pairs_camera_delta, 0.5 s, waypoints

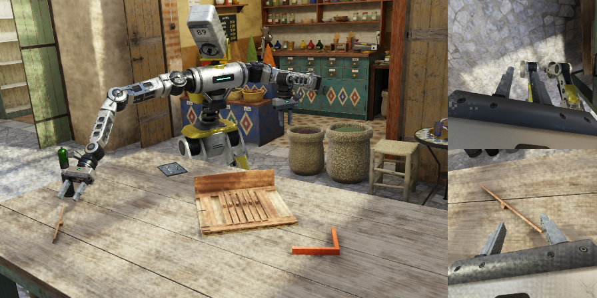R -573 175 1597, -31 79 -52, -90 -8 43, 64. L 292 -123 2054, 7 95 29, -94 15 -29, 32. Base. Camera 677, -6 -95 -30

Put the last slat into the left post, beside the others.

R: position x=-20 y=+36 z=+9 rotation rx=+0.0 ry=+0.0 rz=+0.0 | L: position x=+0 y=+0 z=+0 | base forward=+0 left=+0 turn_left=+0.0
